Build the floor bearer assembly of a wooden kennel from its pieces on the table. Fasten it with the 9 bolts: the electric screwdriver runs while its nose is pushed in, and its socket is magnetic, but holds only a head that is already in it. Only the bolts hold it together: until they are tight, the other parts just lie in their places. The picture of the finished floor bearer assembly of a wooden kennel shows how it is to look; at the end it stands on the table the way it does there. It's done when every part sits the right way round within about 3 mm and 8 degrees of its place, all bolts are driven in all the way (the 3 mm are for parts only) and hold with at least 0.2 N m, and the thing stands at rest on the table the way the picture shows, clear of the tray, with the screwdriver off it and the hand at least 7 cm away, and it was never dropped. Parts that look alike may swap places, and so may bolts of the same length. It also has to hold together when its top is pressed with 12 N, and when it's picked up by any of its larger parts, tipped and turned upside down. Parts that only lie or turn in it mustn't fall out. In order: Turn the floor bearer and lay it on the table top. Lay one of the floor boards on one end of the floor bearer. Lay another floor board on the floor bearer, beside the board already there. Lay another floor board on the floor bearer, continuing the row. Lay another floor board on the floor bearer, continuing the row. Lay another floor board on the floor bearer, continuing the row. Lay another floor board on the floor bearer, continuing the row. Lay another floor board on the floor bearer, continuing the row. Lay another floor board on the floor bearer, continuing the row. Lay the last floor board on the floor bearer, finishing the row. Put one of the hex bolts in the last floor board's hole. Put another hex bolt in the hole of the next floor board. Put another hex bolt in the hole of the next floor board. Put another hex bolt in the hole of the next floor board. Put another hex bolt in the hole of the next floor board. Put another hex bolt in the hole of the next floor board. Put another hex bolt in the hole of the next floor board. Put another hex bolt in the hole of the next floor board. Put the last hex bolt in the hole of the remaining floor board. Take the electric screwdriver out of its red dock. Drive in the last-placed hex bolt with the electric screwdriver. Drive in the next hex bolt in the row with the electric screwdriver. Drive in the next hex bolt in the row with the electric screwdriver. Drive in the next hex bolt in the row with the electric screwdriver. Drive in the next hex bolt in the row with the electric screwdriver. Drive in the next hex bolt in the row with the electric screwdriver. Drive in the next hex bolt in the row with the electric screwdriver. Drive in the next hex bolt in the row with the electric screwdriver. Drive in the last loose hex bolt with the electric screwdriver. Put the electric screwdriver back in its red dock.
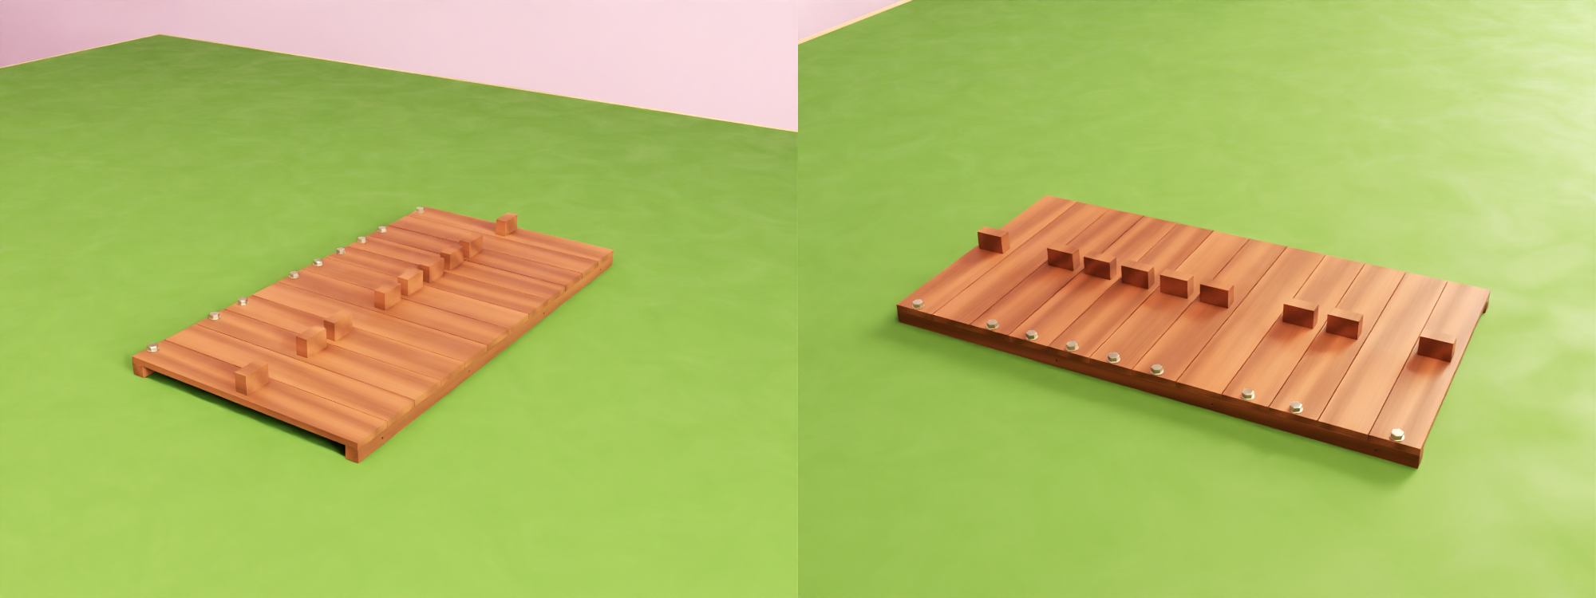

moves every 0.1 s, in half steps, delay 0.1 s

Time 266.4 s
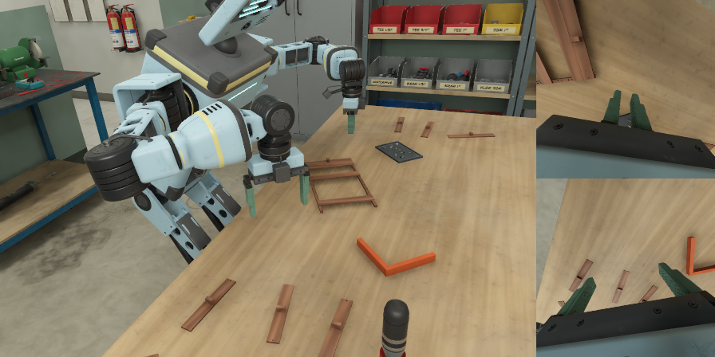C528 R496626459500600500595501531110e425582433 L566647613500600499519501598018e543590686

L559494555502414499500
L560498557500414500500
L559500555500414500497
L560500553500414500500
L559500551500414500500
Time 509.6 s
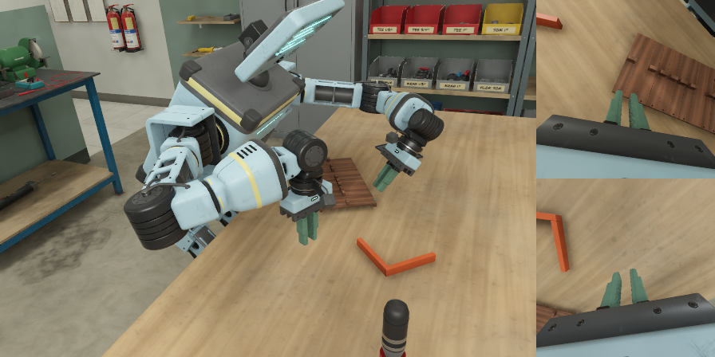C528 R511642451500600500422500438017e440603423 L567655525443581484470497595013e582615606

L521488559512416480500
L516488559515416481500
L516492557519416484500
L517490556521416489500e490458559
L517490556523416493500
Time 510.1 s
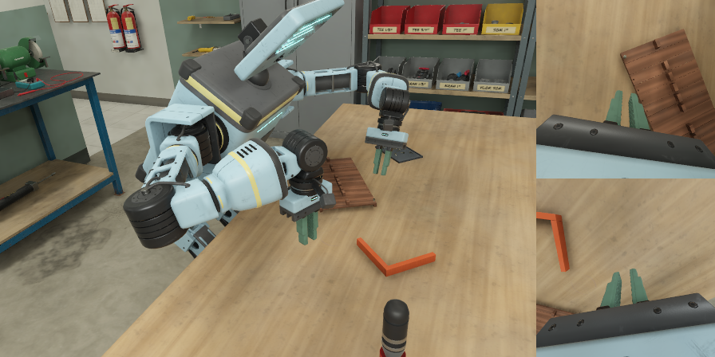C528 R511642451500600500422500438017e440602423 L572652539476591465415498553013e582606635

L516492554525416496500
L516492553526416498500
L517494552526416503500e496468502
L518494549526416507500
L516494548523416511500
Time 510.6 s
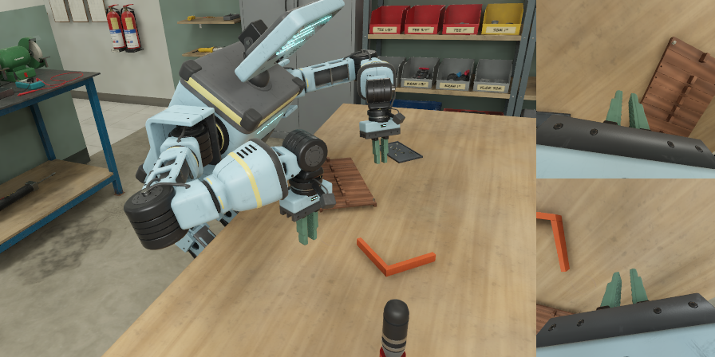C528 R511642451500600500422500438017e440603423 L576650554503598479403498477013e580597642

L516494548522414513500
L517498547520416517500e496488506
L519498546516416519500
L519500546513416520500
L519504546510416524500
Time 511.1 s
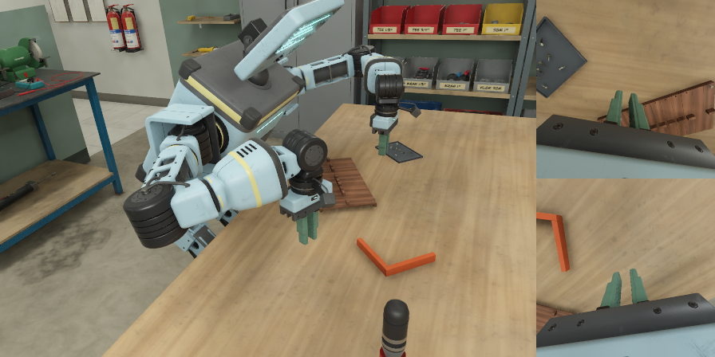C528 R511642451500600500422500438017e440602423 L581649568495600500455498411013e579593644

L523502545506416526500e486506539
Re502504499 L523502545504416525500
L524504546498416523500e475512557
Re504508498 L524508546494418523500
L527500545489416522500e462512571
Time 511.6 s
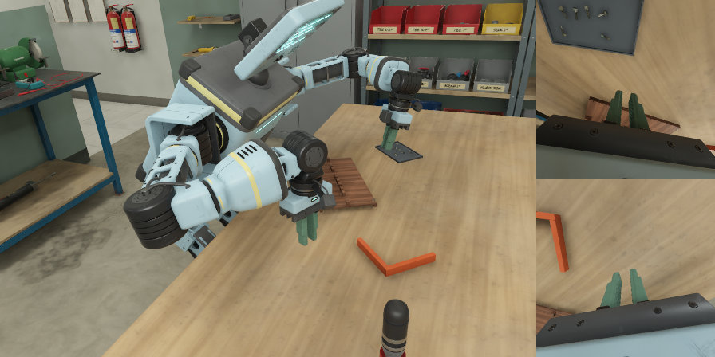C528 R511642451500600500422500438017e440602424 L587650580474596490531499405013e575597656

L526508547487416522500
L528500546482416518500
L527508549481418516500
L529508548480418513500
L529508548478420509500
